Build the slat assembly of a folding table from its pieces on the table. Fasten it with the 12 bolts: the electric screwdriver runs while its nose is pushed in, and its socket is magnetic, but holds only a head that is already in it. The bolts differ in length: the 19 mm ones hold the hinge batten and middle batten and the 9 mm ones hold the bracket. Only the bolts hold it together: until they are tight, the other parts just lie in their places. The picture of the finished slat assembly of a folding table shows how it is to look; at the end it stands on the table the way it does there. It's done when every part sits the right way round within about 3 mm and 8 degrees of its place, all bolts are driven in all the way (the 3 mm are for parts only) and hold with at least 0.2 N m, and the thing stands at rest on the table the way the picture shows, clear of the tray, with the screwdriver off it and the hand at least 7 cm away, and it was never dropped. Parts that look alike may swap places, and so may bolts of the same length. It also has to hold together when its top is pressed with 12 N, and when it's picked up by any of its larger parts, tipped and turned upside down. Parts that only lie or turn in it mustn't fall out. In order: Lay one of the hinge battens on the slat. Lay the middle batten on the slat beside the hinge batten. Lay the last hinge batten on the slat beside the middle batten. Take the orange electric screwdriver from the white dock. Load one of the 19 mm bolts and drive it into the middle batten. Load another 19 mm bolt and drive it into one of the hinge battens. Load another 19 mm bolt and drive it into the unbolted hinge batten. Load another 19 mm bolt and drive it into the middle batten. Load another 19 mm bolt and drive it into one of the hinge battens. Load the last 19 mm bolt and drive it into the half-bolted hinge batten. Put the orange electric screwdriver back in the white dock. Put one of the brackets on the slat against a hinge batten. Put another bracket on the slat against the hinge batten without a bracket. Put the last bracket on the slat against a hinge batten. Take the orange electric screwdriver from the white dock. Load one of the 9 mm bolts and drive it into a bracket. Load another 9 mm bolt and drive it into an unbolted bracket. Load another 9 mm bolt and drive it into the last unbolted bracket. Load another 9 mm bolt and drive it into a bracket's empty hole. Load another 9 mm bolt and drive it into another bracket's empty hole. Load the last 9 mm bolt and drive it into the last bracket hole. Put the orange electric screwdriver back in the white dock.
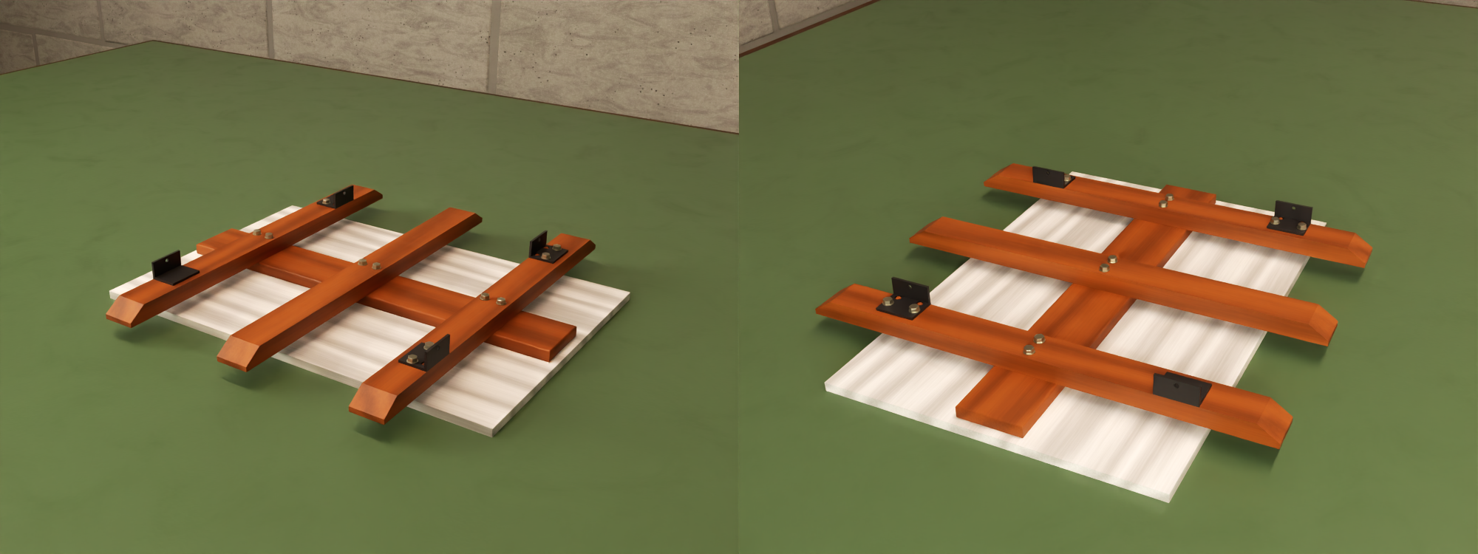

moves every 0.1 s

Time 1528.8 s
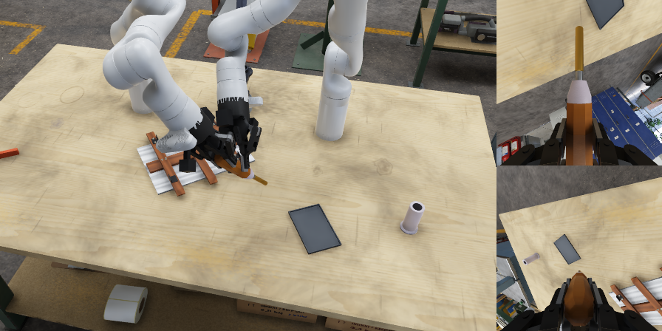C545 R486680431547588509416543532031e448620501 L493691439505565424586459470030e550594484

hold
hold
hold
hold
R499500500
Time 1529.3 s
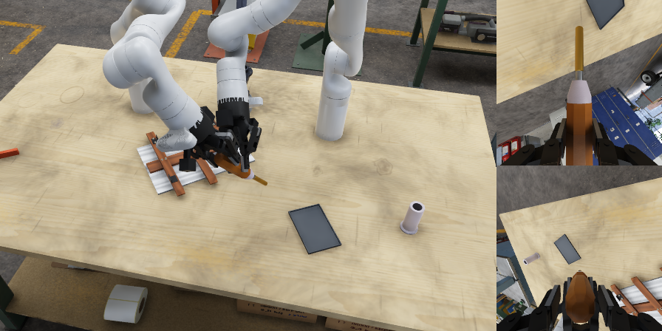C545 R486680431547588508416543532050e448619501 L493691439505565424586459470030e550594484

R498497500
R494490499
R490482497
R485474496
R481468497
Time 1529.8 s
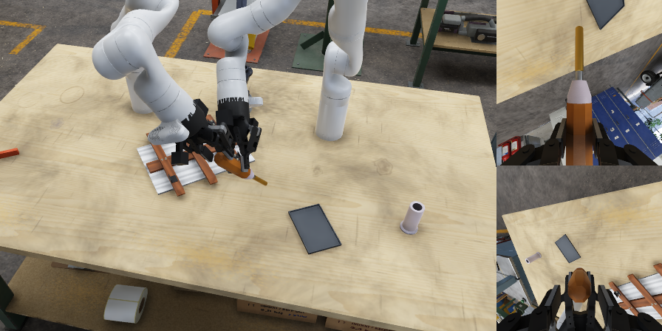C545 R482673430547588508415542532050e443619499 L493691439505565424586459470030e550594484

R481466497
R483469496
R488479497 L501498502
R492488498 L502496504500499500500
R498495499 L509491507500496501500
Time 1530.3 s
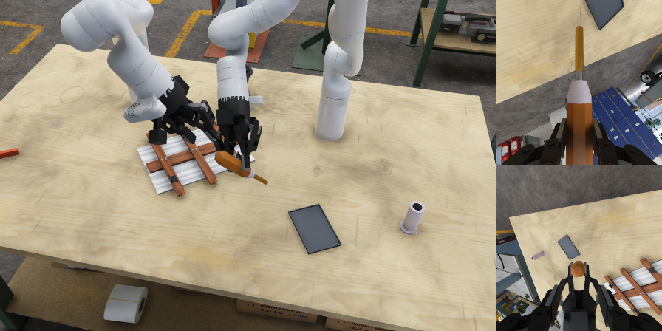C545 R474659429547588508415542532050e429621492 L493690439505565424586459470030e551593485

L518487510499492501500
L531484511499486502500
R500501500 L541484510499482502500e511490516
L549485506498479502500
L553488503497478502500
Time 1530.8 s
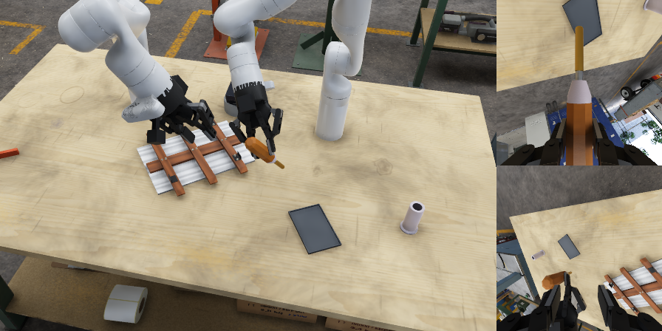C545 R474659429547588509416542533050e428622492 L510683444522564426592462495030e556588494

L554490501496478502500
L554491500495479501500
L554492499494479500500
L554494498493479500500e508498503
L553495498493479501500
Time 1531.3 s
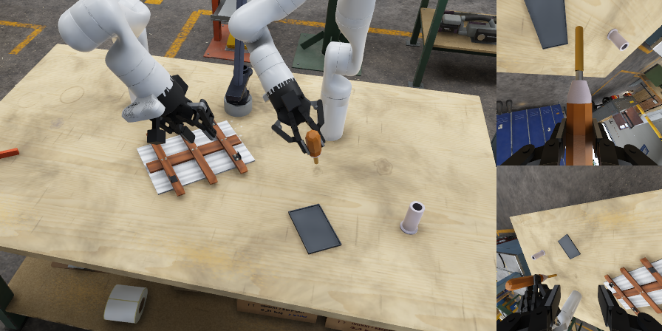C545 R474658429547588509416543532050e428622492 L538679444548558434588467534030e562584500

L555496498492479500500
L554496498491480500500
L553497498491481499500
L553498498491481498500
L553501497490482498500e507506486
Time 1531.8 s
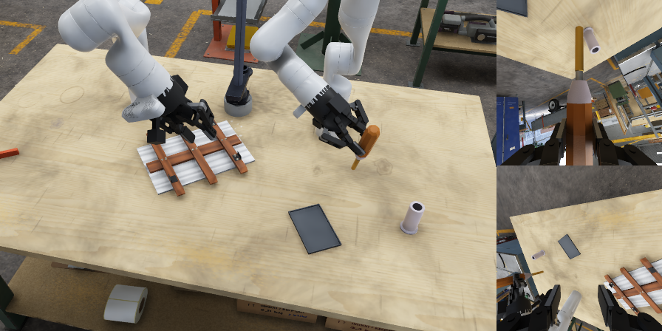C545 R474658429547588508416543532050e428622492 L567678442570548448568475569030e565584500

L553503496489482498500
L553504497488482497500
L551507498488483496500
L549512498487483496500
L544517498488484496500
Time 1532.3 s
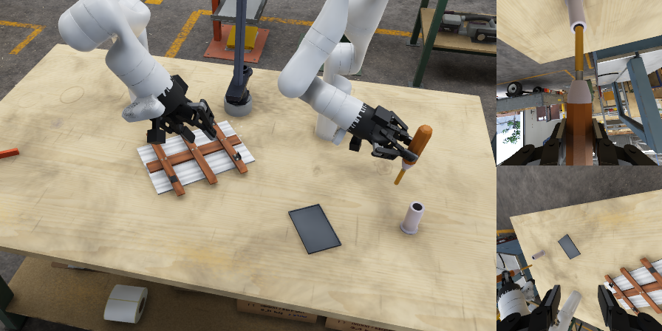C545 R474658429547588508416543532050e428622492 L592681439586536463543489589030e568590488

L537522498489486495500
L525523498491490496500e501527462
L514522499494494498500
L506516500497497499500
L502510500
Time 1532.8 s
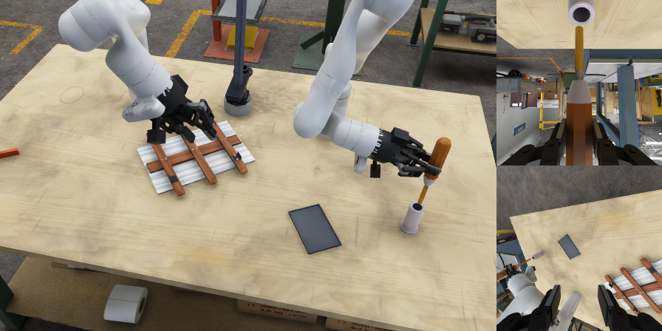C545 R474658429547588508416542532050e428622492 L608693438594526477523502597030e569602471

L499504500
L499501500
hold
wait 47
L500500500
L500501500
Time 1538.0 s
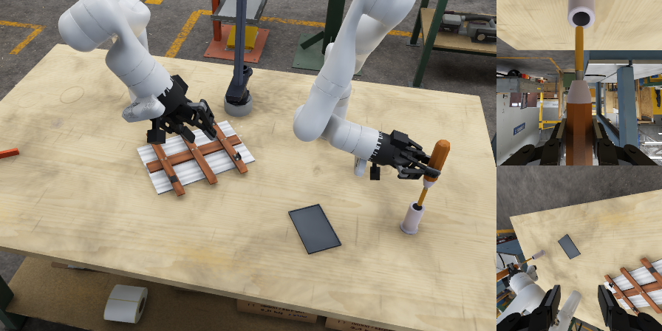C545 R474658429547588509416542532050e428622492 L608694438594526477524502597030e568603470

L500503501500500501500
L500506501
L501509501501500501500
L500513501
L500517501
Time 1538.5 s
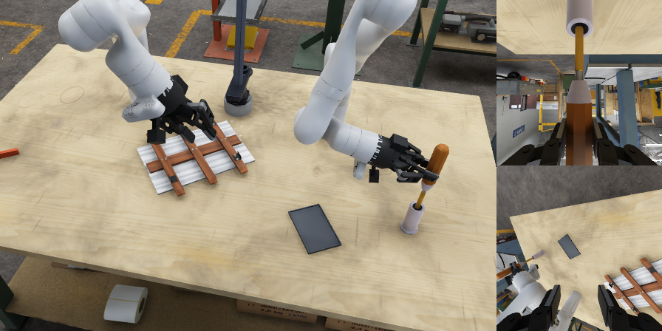C545 R474658429547588509416542532050e428622492 L608698439593528477523502597030e568605467

L499521500
L500524500
L500526500e497524479
L500526500
L500524500
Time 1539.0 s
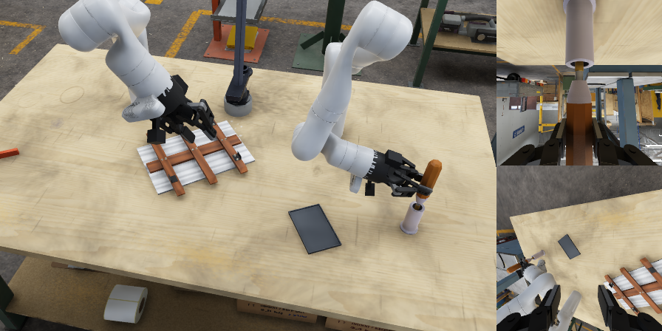C545 R474658429547588508415542532050e428622492 L608712439593527477523502597030e566616457

L500518500
L500512501
L499507500
L499504500
L500501500
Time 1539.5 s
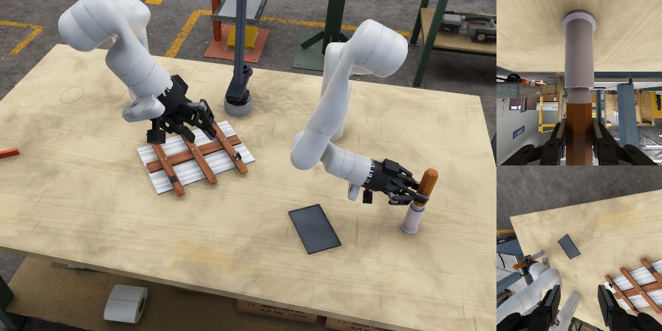C545 R474658429547588508416542532050e428622492 L608718439593527477523502597030e564622453

L500500500
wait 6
L500500500500500500524
hold
hold
hold
hold
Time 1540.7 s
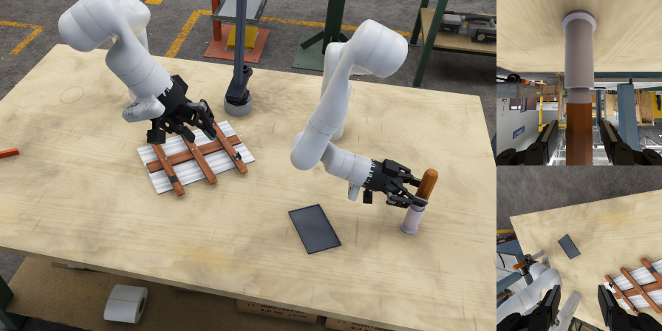C545 R474658429547588509416542532050e428622492 L608718439593527477524502597054e564622453

hold
hold
L498500500
L495499501
L487497503
L479494505
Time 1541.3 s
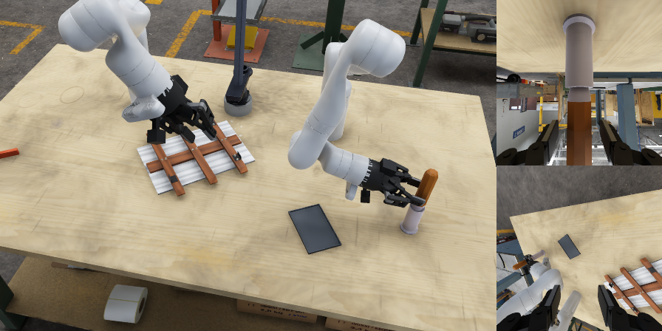C545 R474658429547588509416542532050e428622492 L605718439593527477524502597055e562622453

L471491506e483496504
L468490507
L473492506
L481495504
L490497502
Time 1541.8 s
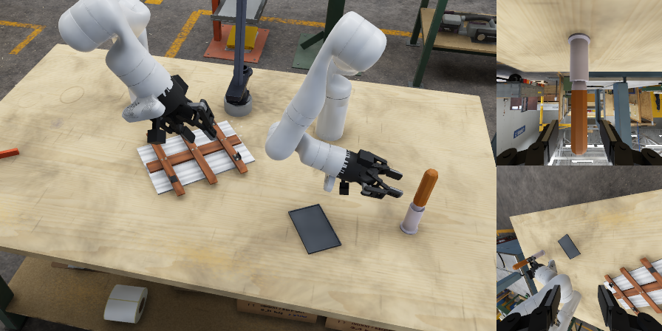C545 R474659429547588509415542532050e428622492 L591714442593528477524502597055e553620455

hold
hold
hold
L500500500
hold
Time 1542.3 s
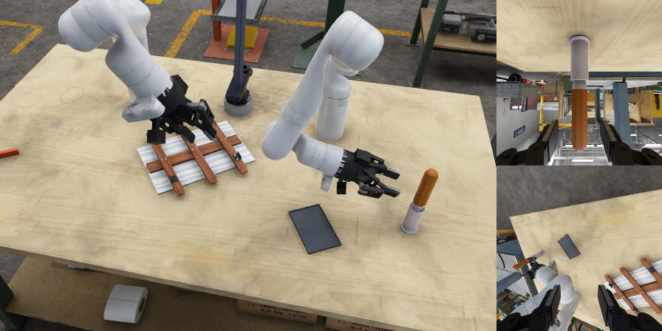C545 R474658429547588508416542533050e428622492 L590713443593527477524502597055e553620456

hold
hold
hold
hold
hold
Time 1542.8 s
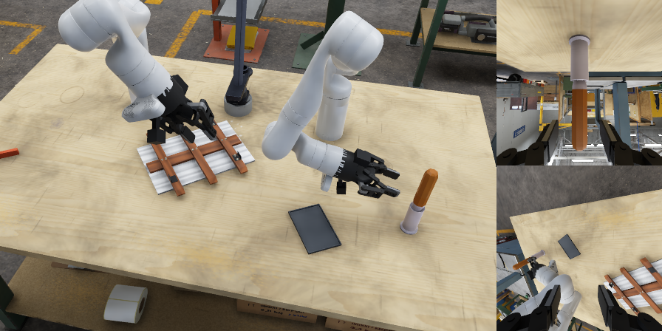C545 R474658429547588508416543532050e428622492 L590713443593527477524502597055e552620456

done
